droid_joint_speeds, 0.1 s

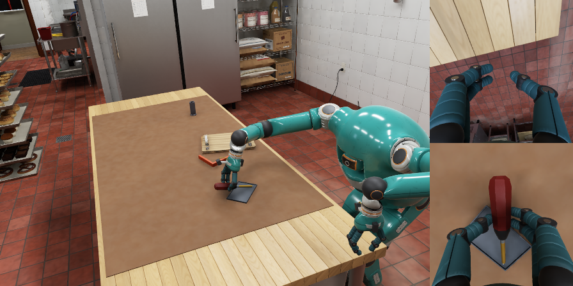R joints 99 49 -44 81 62 -96 134, 673 -167 808, 28 1 -96, 3 -100 0, 24, tips 0 -21 145, 12 21 146, -12 21 147. L joints 63 115 -31 120 -71 79 -163, 411 399 831, 0 0 -100, -96 27 0, 29, tips 0 24 145, 12 -22 146, -12 -23 146. Torso joints 310. Base. Camera 1092 1041 1669, -26 -85 -45, -94 33 -7

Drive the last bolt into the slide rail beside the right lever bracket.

[-0.02, 0.03, 0.02, 0.05, 0.01, -0.01, 0.02, 0.93, 0.000, 0.000, 0.000, 0.000, 0.000, 0.000, 0.000, 0.000, 0.000, 0.00, 0.00, 0.00, 0.00, 0.00, 0.00, 0.00, 0.77, 0.000, 0.000, 0.000, 0.000, 0.000, 0.000, 0.000, 0.000, 0.000, 0.000, 0.000, 0.000, 0.00]
